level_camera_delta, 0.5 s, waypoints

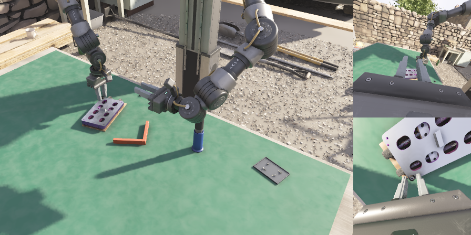R -332 882 1246, 0 100 0, -57 0 -82, 24. L -110 622 926, -82 0 58, 58 -1 82, 24. Base. Camera 926, 1 63 78, 100 -2 0

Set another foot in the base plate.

R500484500499500499500 L500500500499499500500
